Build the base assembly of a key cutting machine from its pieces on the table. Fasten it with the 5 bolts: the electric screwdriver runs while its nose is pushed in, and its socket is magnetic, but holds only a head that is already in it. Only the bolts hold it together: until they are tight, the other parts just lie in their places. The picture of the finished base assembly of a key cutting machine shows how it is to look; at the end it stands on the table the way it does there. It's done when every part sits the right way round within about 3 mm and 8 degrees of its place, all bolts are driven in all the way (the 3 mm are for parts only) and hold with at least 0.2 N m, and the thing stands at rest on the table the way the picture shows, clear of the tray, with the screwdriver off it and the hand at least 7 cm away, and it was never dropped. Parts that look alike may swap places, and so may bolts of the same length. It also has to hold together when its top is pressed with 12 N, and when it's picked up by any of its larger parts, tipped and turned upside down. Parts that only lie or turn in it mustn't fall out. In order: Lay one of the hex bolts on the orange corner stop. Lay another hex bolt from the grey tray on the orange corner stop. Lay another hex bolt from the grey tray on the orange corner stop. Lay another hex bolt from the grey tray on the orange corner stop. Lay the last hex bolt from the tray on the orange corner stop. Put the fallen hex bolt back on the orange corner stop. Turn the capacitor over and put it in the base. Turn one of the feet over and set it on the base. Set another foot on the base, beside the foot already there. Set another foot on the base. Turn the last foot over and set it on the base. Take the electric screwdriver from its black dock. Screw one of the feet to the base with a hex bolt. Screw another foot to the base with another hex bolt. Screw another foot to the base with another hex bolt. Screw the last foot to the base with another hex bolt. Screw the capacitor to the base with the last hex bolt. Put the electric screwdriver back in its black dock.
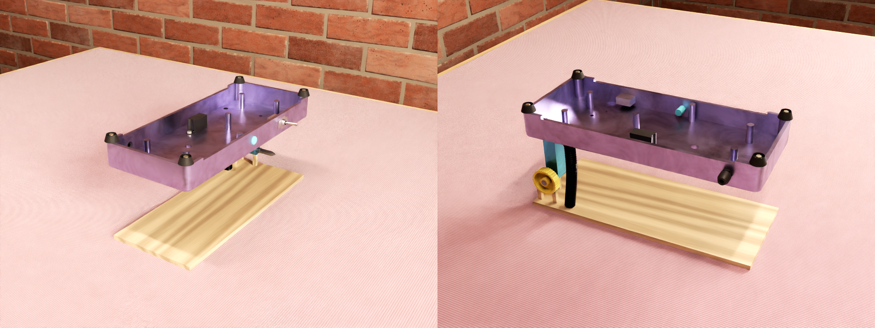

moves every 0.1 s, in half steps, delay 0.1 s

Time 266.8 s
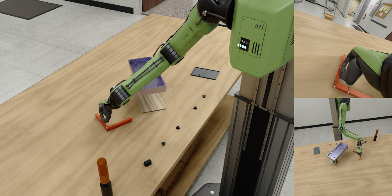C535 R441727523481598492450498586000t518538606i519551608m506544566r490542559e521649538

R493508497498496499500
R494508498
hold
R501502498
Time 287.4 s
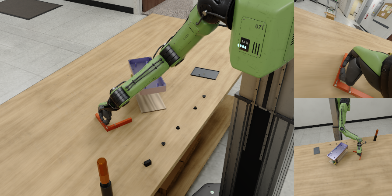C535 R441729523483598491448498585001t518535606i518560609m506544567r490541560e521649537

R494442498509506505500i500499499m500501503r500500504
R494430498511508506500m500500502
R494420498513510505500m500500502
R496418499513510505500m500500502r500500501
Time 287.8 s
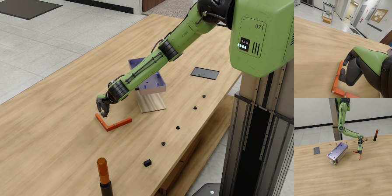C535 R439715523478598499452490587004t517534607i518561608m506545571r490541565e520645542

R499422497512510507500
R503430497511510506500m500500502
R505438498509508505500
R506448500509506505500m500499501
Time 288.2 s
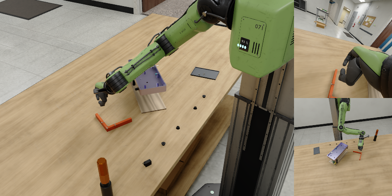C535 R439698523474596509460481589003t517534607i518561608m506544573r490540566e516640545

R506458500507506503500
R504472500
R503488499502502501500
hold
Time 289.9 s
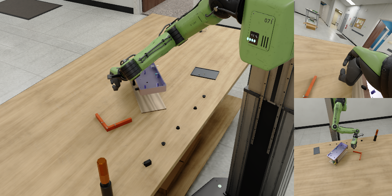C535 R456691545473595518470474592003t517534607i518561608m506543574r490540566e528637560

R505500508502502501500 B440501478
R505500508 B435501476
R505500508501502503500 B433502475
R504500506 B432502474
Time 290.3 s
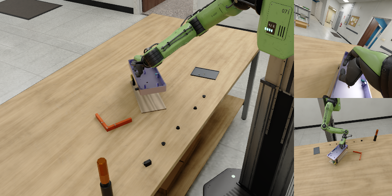C535 R483692574474594521478473594003t517534607i518561608m506543574r490540566e554636582

B433502476
B434501478
R498498495 B438501478
R498498495 B443501478
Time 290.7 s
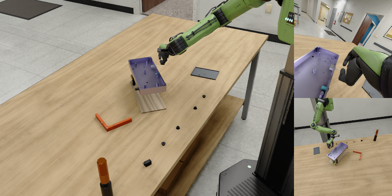C535 R514692601475594523485473595003t517534607i518561608m506543574r490540566e585636605

R498500495 B449501480
R495500492499498497500 B456501484
R492498488 B464501487
R490496486498496499500 B472500491
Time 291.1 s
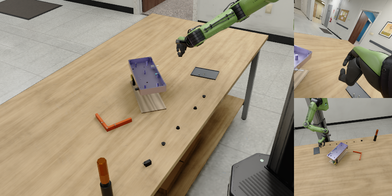C535 R537692619477594523490474596003t517534607i518561608m506543574r490540566e610636620

R490496486 B482500495
R490498488498498499500 B492500496
B491500492
R499504502 B480501481
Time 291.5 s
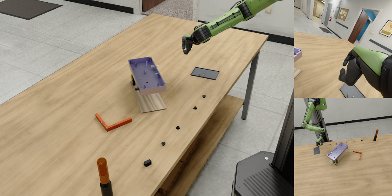C535 R543691622477595522490475596003t517534607i518561608m506543574r490540566e619637624

R518504521504504501500 B469501470
R532502533503508503500 B467501470
R520500516501504503500 B477501480
R488496485498496499500
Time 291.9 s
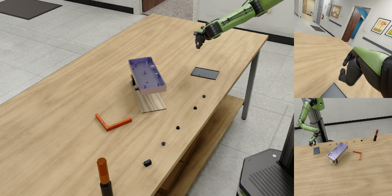C535 R566692642479594526501473596003t517534607i518561608m506543574r490540566e637636634

R464494465497492497500
R465496468497494497500
R488496487
hold
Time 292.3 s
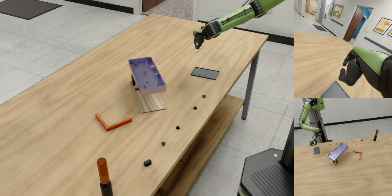C535 R560691637479595523496475597003t517534607i518561608m506543574r490540566e639637634

hold
hold
hold
R499500497500498500500
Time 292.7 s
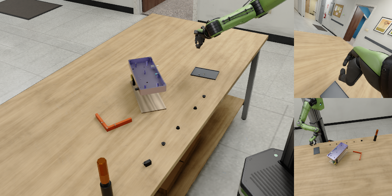C535 R561691637479595523497476597003t517534607i518561608m506543574r490540566e638637634

hold
R504498501500502500500
R500500500500502500500
hold
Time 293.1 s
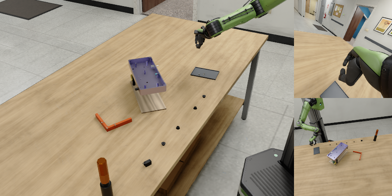C535 R562690638479595523497476597003t517534607i518561608m506543574r490540566e638637634

R500502500500498500500
R503510499499492497500
R503520499498486495500
R503530497496480492500
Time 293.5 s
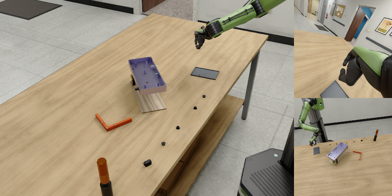C535 R562692637479595522493476597003t517534607i518561608m506543574r490540566e639637634

R503538497497476490500
R508544496495474490500
R508548496495472490500
R510550495496470488500
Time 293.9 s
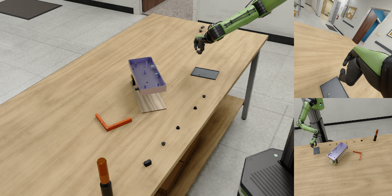C535 R563701637483597516473480594003t517534607i518561608m506543574r490540566e643637635

R512548496496468488500
R516548497495468490500
R520548497495468490500
R523546496495470490500
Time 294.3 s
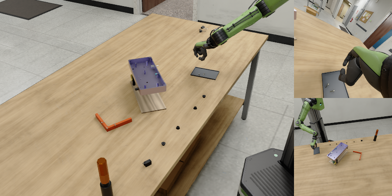C535 R567712636488599509450486586003t517534607i518561608m506543574r490540566e647638636

R524542494496470492500
R526538495496470492500
R526536495496472494500
R522532493496476494500
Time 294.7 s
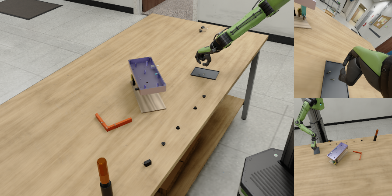C535 R572721635494600504431492572003t517534607i518561608m506543574r490540566e652637637

R519526494498480495500
R518520496499484497500
R516514497499488497500
hold
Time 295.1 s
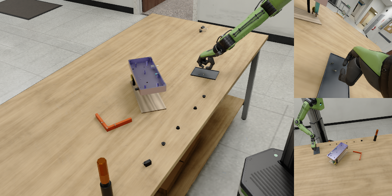C535 R577726634497600502421496561003t517534607i518561608m506543574r490540566e656637637

R503502499500498500500
hold
hold
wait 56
R499502497
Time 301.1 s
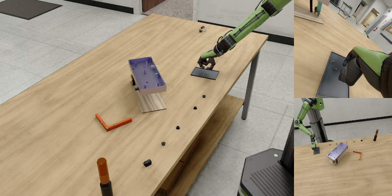C535 R577727634497600502420497560003t517534607i518561608m506543574r490540566e656637637

R497506497
R496508494500500500500
R496508494
R496508494500500500500
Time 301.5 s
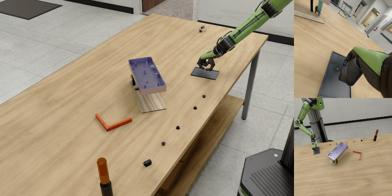C535 R577728633497600501420497560003t517534607i518561608m506543574r490540566e656638636

R496508494
R496508494500500500500
R496508494
R496508494498500499500
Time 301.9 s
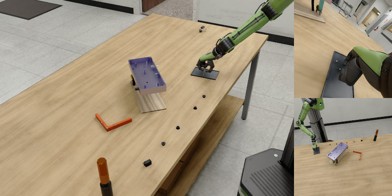C535 R576730632498600501420498560003t517534607i518561608m506543574r490540566e656641634

R498508495
R498508495
R495510496
R495510496
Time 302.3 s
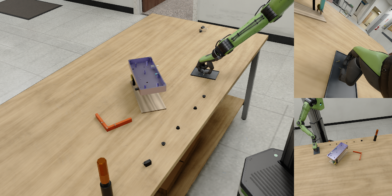C535 R575732630498600500420498560003t517534607i518561608m506543574r490540566e655643632

hold
R501504498
R500502500500500500500
R500502500
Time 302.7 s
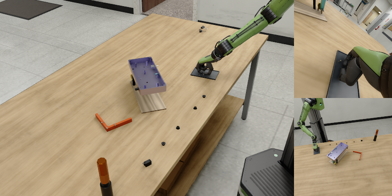C535 R575734630499600500420499560003t517534607i518561608m506543574r490540566e655644630

R500502500
R500502500
R500502500500498500500
R500504500
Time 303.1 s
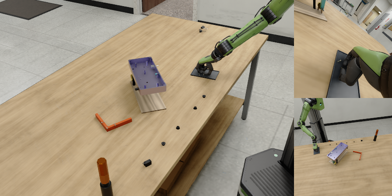C535 R574734630499600500420499560003t517534607i518560608m506543574r490540566e655645630

hold
R501506498t500499500
hold
R500500500
Ri500500501
hold
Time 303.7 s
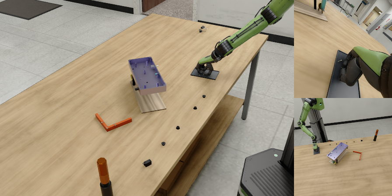C535 R574734630498600500419499559003t517534606i518560608m506543574r490540566e655645630

hold
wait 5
Rt500505500i500495500
hold
Ri500495500
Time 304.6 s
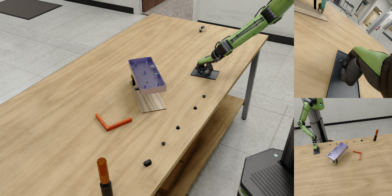C535 R574734630498600500419499559000t517536607i518558608m506543574r490540566e655645630

Ri500495500
Rt500501500
Rt500502500i500497500
Rt500504500
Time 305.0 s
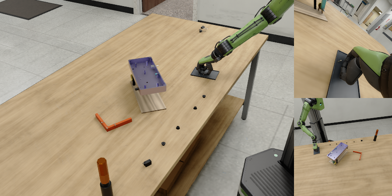C535 R574734630498600500419499559000t517539607i519553608m506543574r490540566e655645630

Rt500501499i500499499
Rt501502498i501497498m500500498r500500497
Rm500500497
Ri501496499m500500497r500500497
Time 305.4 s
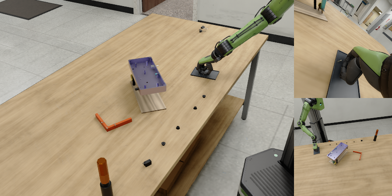C535 R574734630498600500419499559000t518540606i519553607m507543573r490541564e655645630

Rm500500497r500500497
Rm500500497
Rm500500497r500501497
hold
